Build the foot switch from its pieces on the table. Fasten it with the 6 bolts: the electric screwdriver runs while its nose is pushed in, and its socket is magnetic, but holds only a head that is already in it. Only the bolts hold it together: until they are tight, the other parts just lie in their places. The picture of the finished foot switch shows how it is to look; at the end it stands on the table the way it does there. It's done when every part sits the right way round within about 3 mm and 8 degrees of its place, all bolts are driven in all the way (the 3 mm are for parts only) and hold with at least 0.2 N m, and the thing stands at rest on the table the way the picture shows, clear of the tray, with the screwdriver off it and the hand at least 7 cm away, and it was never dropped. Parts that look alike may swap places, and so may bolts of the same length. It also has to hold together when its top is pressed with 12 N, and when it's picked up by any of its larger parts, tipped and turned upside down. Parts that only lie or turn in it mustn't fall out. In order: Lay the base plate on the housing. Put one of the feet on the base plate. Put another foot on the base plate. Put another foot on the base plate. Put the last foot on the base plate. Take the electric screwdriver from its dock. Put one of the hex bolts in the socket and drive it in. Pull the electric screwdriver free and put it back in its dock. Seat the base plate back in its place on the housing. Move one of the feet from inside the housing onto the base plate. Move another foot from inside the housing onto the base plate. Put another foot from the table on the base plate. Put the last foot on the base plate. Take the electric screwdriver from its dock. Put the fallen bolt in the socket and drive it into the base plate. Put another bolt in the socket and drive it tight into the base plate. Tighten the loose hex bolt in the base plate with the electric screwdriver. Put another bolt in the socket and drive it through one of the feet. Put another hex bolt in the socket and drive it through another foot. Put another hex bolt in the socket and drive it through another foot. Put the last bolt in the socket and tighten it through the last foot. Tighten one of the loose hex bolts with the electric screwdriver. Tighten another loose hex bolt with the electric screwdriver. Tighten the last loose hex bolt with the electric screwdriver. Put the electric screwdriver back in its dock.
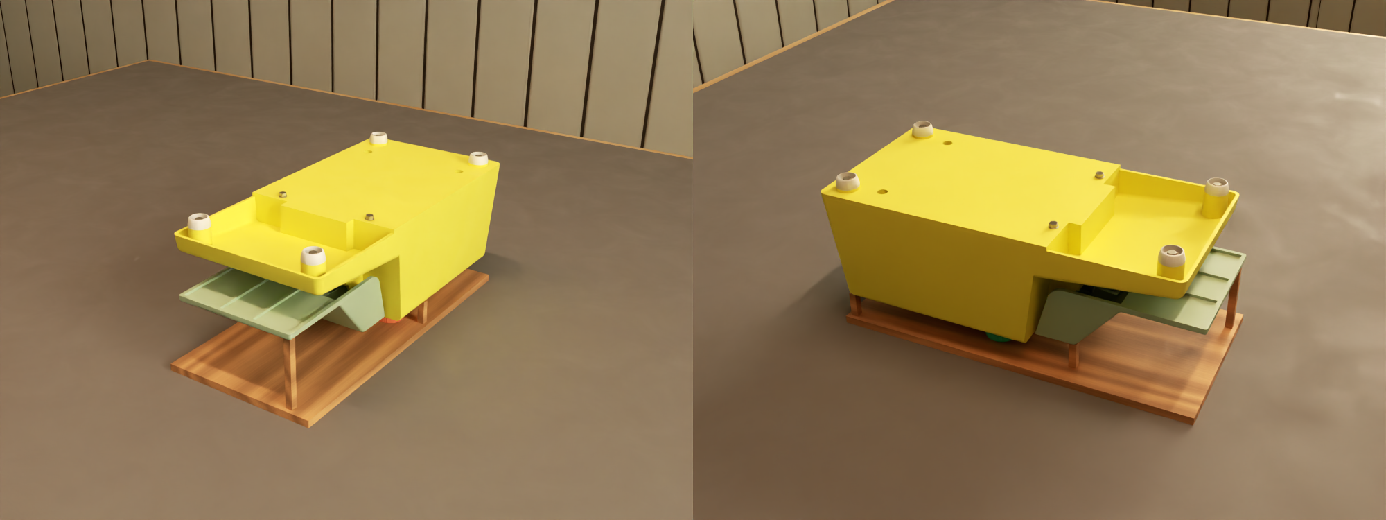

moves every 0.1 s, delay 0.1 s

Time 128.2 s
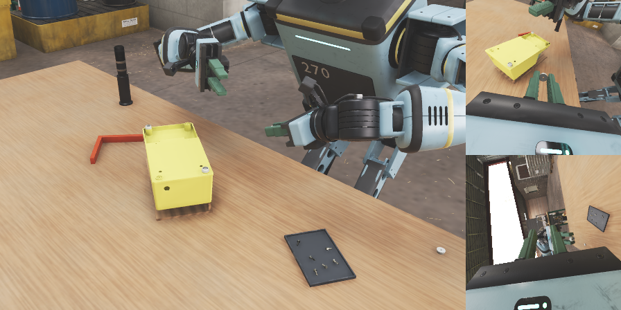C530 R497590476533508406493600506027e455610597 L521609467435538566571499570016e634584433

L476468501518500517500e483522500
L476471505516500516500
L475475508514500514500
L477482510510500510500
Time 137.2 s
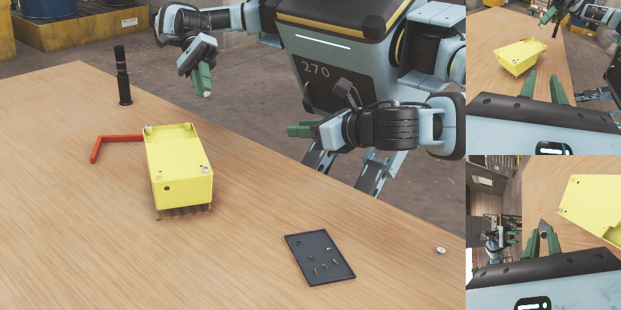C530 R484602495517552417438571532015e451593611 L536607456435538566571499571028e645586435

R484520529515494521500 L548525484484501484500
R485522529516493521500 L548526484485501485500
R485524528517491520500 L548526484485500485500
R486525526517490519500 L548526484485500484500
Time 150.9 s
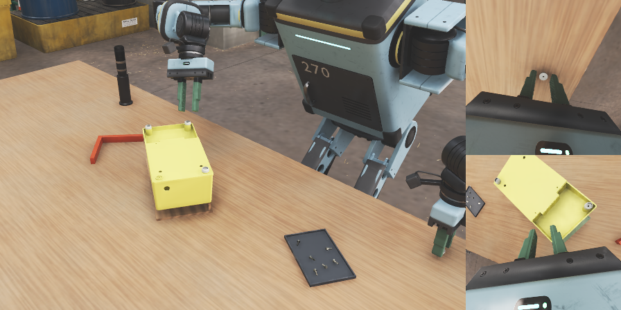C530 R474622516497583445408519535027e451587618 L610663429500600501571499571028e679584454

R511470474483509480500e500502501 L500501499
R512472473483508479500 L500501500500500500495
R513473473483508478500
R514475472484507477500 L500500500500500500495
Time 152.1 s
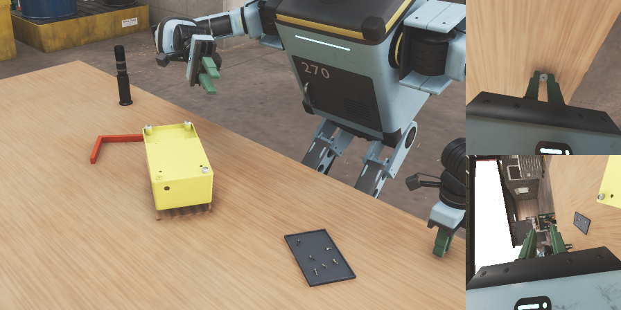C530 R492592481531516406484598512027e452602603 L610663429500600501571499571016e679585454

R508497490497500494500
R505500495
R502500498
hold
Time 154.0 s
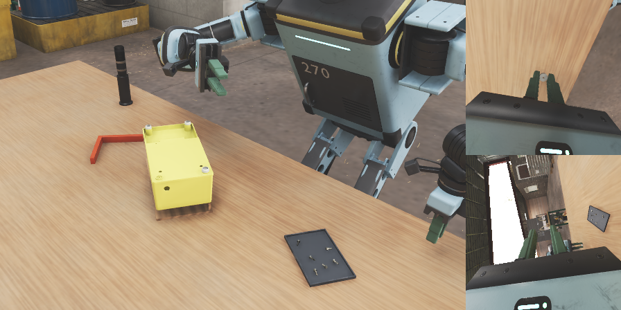C530 R497590476533508406493600506027e454608597 L604654432493599508571499571016e678584454

L460469515514500514500
L457470515514500514500
L456471514514500514500
L457472514514500514500
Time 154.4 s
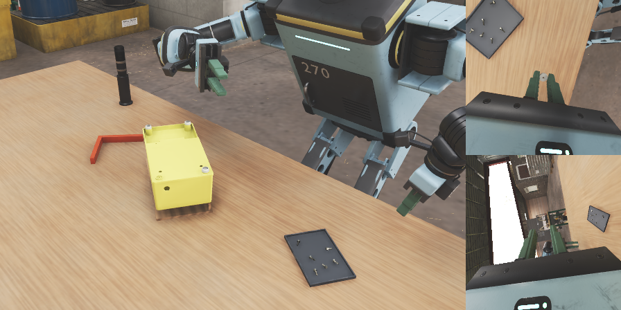C530 R497590476533508406493600506027e454608597 L587640438474593527571499571016e673584449

L457471514514500515500e482498488
L456471515514500515500
L456472515514500514500
L457474515515500514500
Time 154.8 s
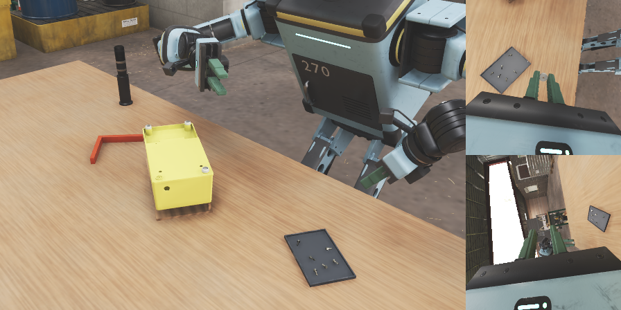C530 R497590476533508406493600506027e454607598 L568628444456577545571500570016e665584444

L456472515515499515500e479501489
L456473516514499515500
L456473516513500514500
R500501500 L457474516514500514500
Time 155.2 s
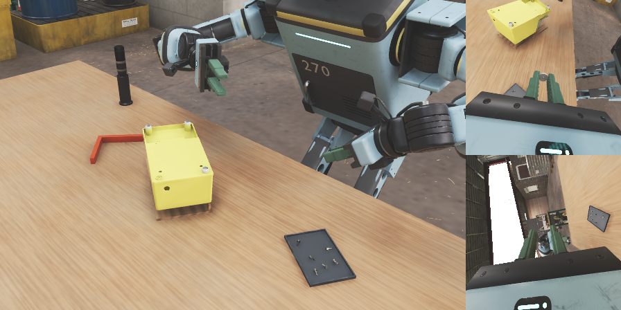C530 R497590476533508406493600506027e454607598 L549616451441555560571499570016e655585439

L457474515514500515500
L457474515514500515500e470511491
L456474516514499514500
L457474517514499514500
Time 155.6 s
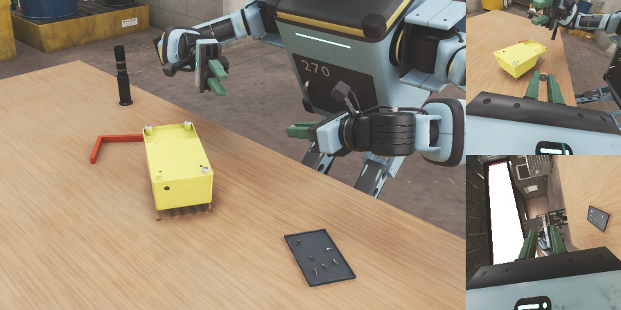C530 R497590476533508406493600506027e454608597 L530605458433528569572499570016e642590435

L459476518514500514500
L462480518512500512500
L467484518509499509500
L474489516506499506500
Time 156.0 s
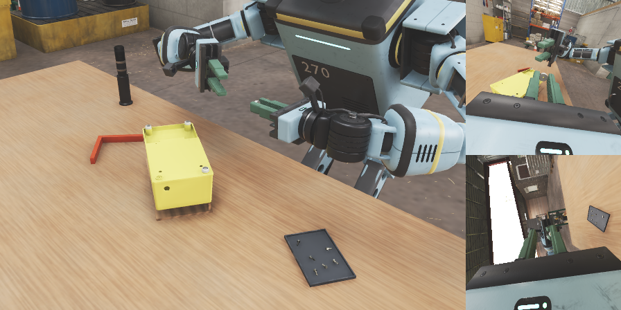C530 R497590476533508406493600506027e454608597 L512594465430501572572499570016e627598433

L482493513504500504500e482506501
L489497509502500502500
L494499505
hold
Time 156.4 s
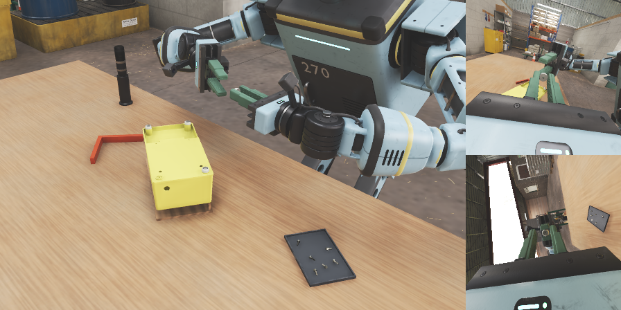C530 R496590476533508406493600506027e454608597 L503591471430491571571499570016e619602434

L500500501
hold
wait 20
R501500499
R503501497
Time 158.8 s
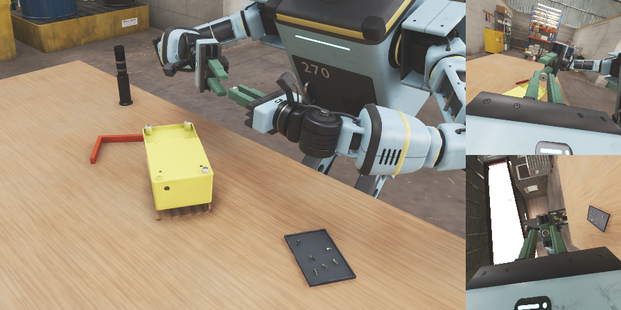C530 R497590476533508406493600506027e454608597 L503591472430491571571499570016e618602434

R505502494
R507502492
R508502491
R507502492
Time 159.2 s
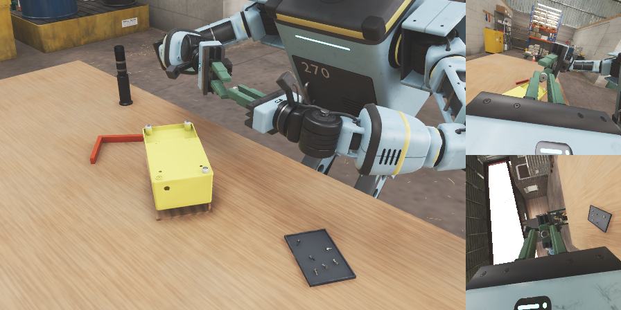C530 R499591473533508406493600506027e455610594 L502591472430491571571499570016e618602434

R505501495
R503500498
R501500499
hold
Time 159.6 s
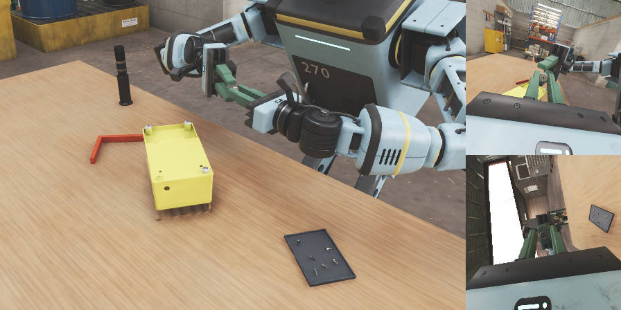C530 R501591471533508406494600506027e456611591 L503591472430491571571499570016e618602434

hold
R500500500500500500495
hold
R500500500500500500495
hold
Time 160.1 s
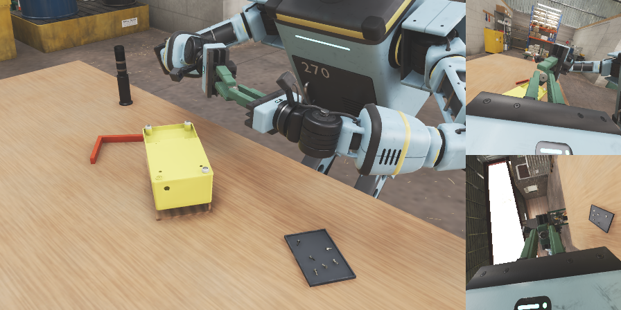C530 R501591471533508406493600506022e456611591 L503591472430491571571499570016e618602434

R500500500500500500495
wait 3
R500500500500500500495
hold
hold
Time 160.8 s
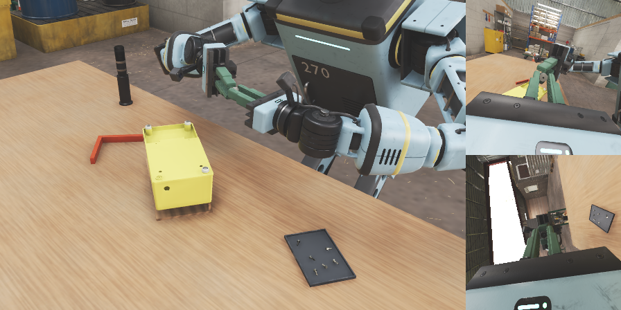C530 R501591471533508406494600506015e456612591 L503591472430492571571499570016e618602434

hold
L500500500500500500514
L500500500500500500512
hold
R500500500
hold
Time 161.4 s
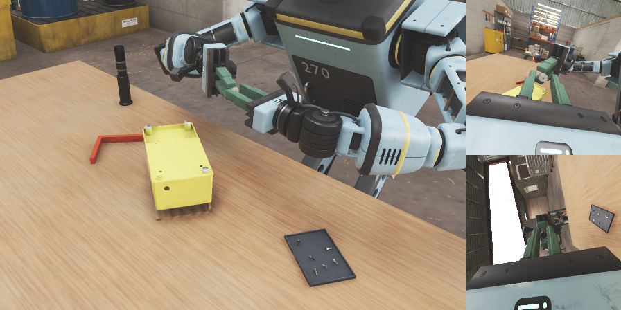C530 R501591471533508406494600506015e456612591 L503591472430492571571499570030e618602434

hold
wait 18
R499500501 L501500499
R497500502500500501500 L503500498
R492502503502500504500 L505499495
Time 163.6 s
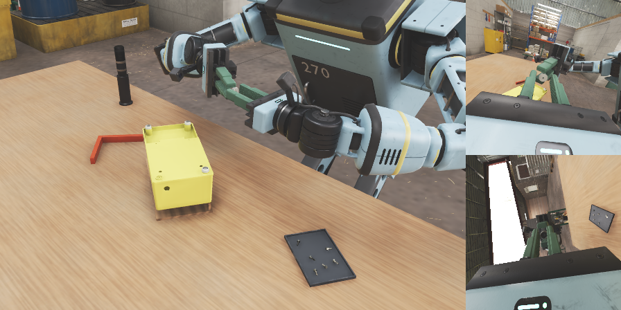C530 R501591471533508406494600506015e456612591 L503591472430492571571499570028e618602434

R487504504504500508500 L508496493
R481508503506501513500 L511491490
R477511500508501517500 L512486488
R475513496511500521500 L511482489
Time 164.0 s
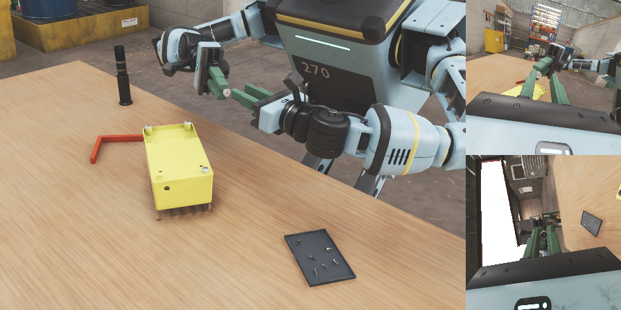C530 R495593472531516406482598511015e454605594 L506589469430492571571499570028e621601433

R472515493512499523500 L509480492
R473517490513498524500e498472487 L506483495
R474519488514498524500 L503487497
R477519487514496523500 L502492498
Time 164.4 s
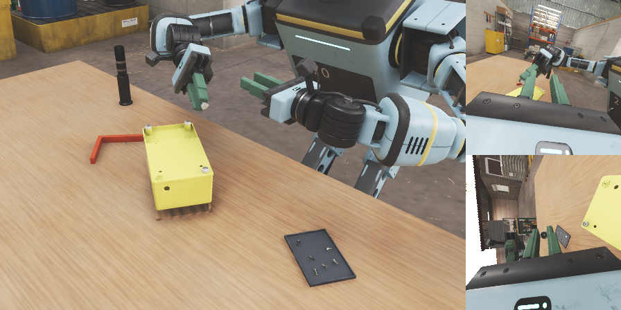C530 R484600470523541412451583526015e452593591 L510581465430492571571499570028e625597433

R478519486514495522500
R479519486515494522500 L500500500
R480520486516493522500
R481522486516492521500
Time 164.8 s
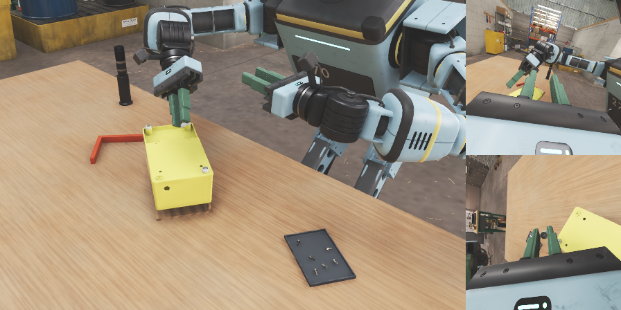C530 R474608464511565425425555537015e454585580 L510579465430492571571499570028e625596433

R482524487516491519500 L500500500
R483525488516491518500
R485525490516491517500
R488524493514492514500
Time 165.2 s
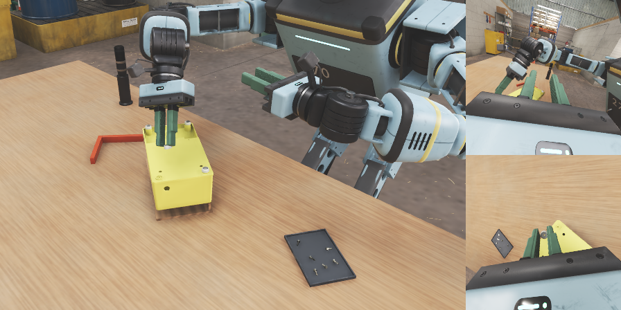C530 R466618458498582443409522535015e460580566 L510579465430491571571499570028e625596433

R491521496511493510500
R494516498508495507500
R497511499504498504500
R499505500
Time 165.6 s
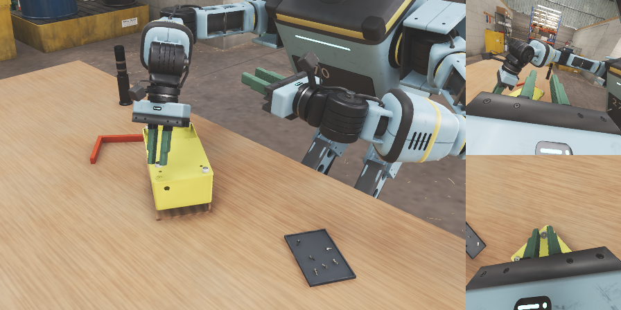C530 R461627456489590458404501527015e466580556 L510579465430491571571499570028e625596433

hold
hold
R500501500
hold
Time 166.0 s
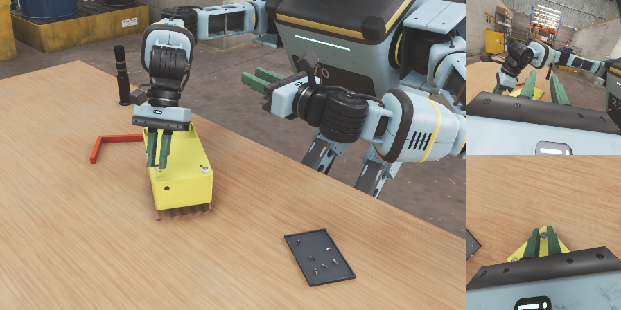C530 R461629456488590459404499527015e466580556 L510579465430491571571499570028e625596433

hold
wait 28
R500503500
R500507500
R501511500
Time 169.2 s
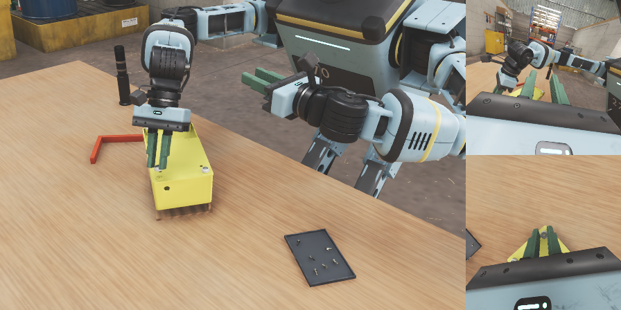C530 R461629456488590459404500527015e466581556 L510579465430491571571499570028e625596433

R501511500
R500509500
R499506500
hold
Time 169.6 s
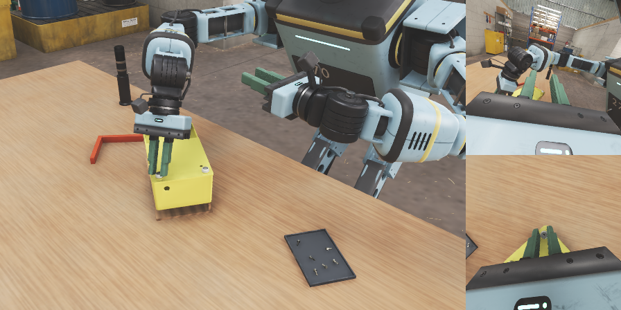C530 R461634456488590459404500527015e466583556 L510579465430491571571499570028e625596433

R500502501
hold
hold
R500502500
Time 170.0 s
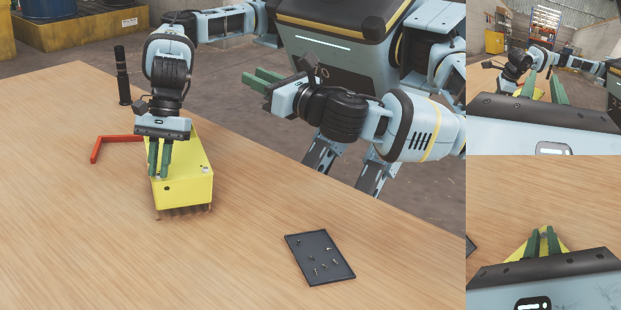C530 R461634456488590459404500527015e466583556 L510579465430491571571499570028e625596433

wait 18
R500501500
R500501500501500500514
R500501500501500500513
hold
hold
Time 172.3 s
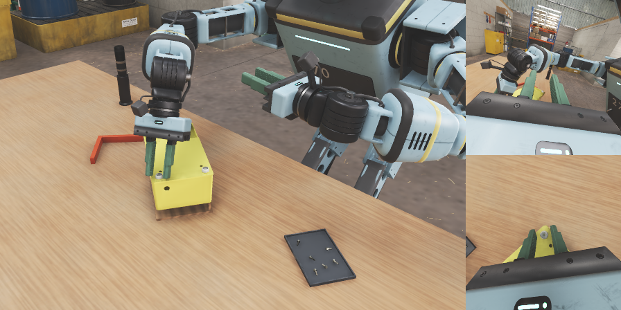C530 R461634456488591460404499527028e466583555 L510579465430491571571499570028e625596433

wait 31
R500498501
R500496501
R500491506500501500500
R501487512500503499500
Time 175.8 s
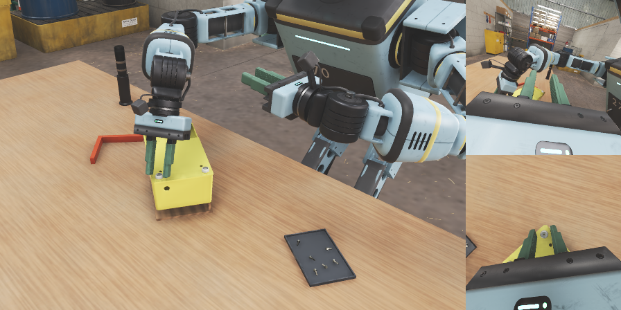C530 R461634456488591460404499527028e466583556 L510579465430491571571499570028e625596433

R500483522501506498500
R500482532502508498500
R499482541502510498500e483484532
R498484547502511498500
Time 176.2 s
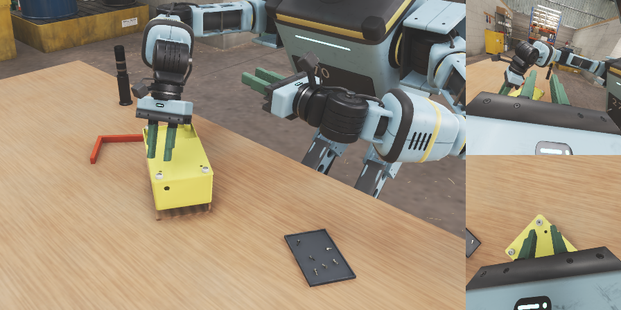C530 R462627465487591462406501535028e461579563 L510579465430491571571499570028e625596433

R496487550503512497500
R495490551503512497500
R494490551502512498500
R494492552502512498500
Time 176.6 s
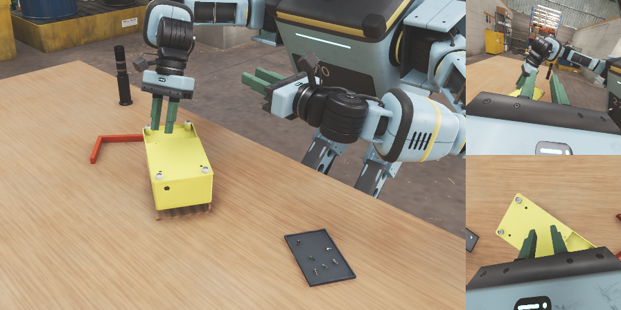C530 R460621486483593467414503550028e454574580 L510580465430491571571499570028e625596433

R493495552503513498500
R491496551503513498504
R491496551502512498500e497496543
R490497552502512498520
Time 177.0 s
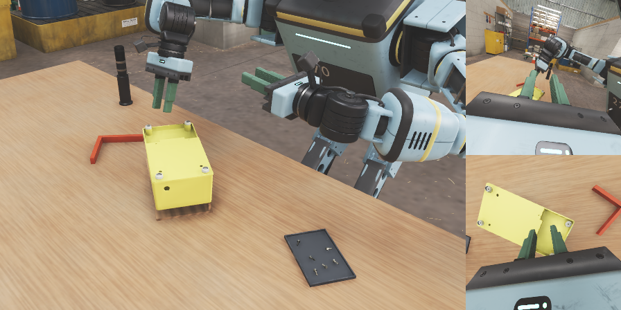C530 R457618509480594472425503566029e451572598 L510579465430491571571499570028e625596433

R490498552502513498500
R489500552502513499519
R488499551502512499500
R487500552502512499505
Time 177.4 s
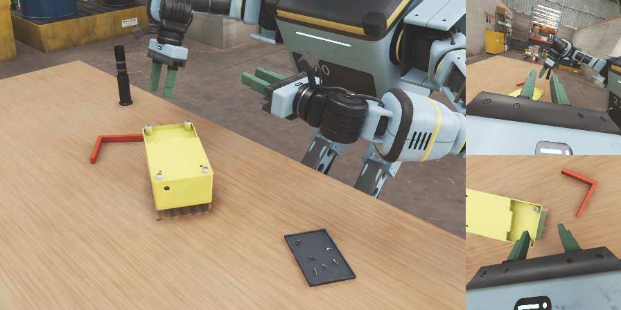C530 R453617531477595478438503579063e452573618 L510580465430491571571499570028e625595433

R486500551502512500500
R485501551501513500500
R485502551501513500500
R485502551501512500500
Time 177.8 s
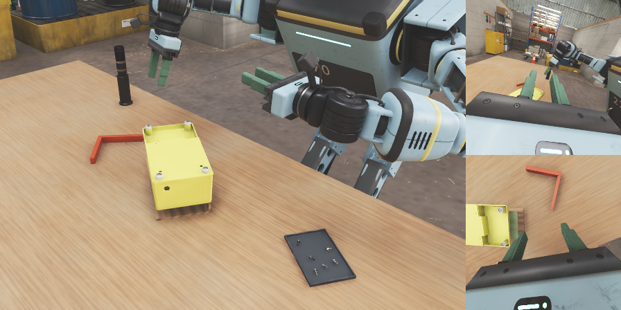C530 R448617554474595484454502589068e457576638 L510579465430491571571499570028e625595433

R484502550501512500500
R483503550501513500500e524512536
R482504549501513501500
R482504548501512501500
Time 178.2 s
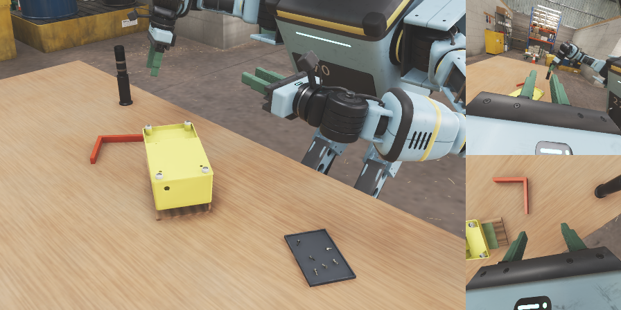C530 R441618576472595490472502596068e467580656 L510579465430491571571499570028e625595433

R481505548501512501500e525511527
R480507548501513502500 Le500499500
R478507546501513502500e523510520
R476508545500512502500 Le500497500
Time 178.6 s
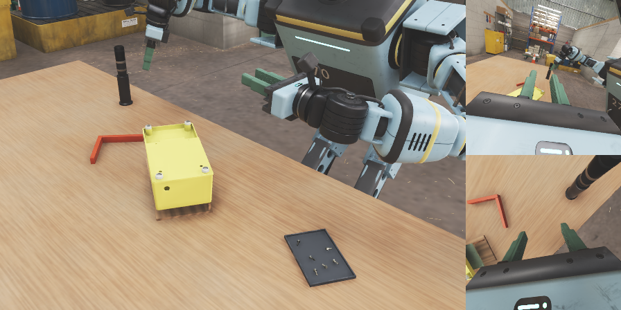C530 R433620597469595497490500600068e479584668 L510580465430492571571499570028e625596433

R477510540500511501500e516510512
R479508532500510502500 Le500497501
R485508522501507501500e505506503
R489504513501504501500 Le500496501
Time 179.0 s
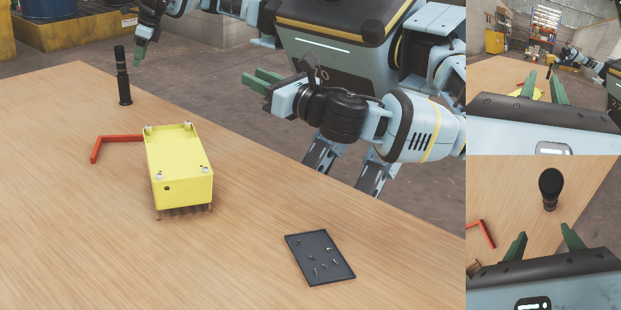C530 R423624614467594502507500600068e486586674 L510580465430492571571499570028e625596432

R495504507500502500500e501505500
R497500502500501501500 Le500496501
Re500505500
R500498499 Le500497500
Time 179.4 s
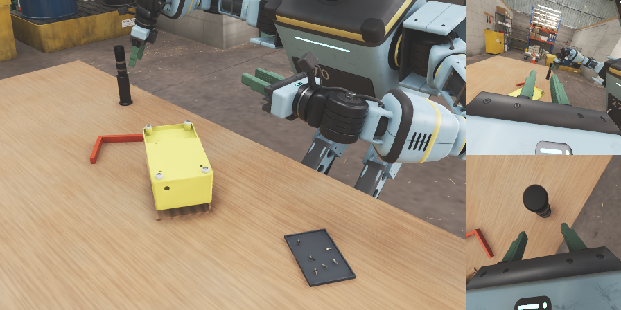C530 R420626618466594504511500599068e487586674 L510580465430492571571499570028e625596433

R501501500e500505500
hold
hold
hold
